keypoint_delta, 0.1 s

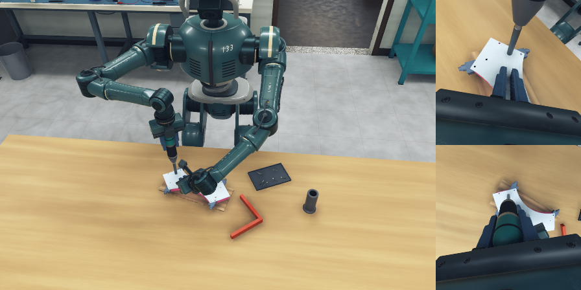R -207 926 908, 0 100 0, 93 0 37, 36. L -172 1076 867, -46 64 62, 80 0 60, 8. Base. Camera 1123, -3 72 70, 100 4 0

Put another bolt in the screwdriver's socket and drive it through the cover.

R499506500509500504491499496 L500504500506502503499502497 B500500500
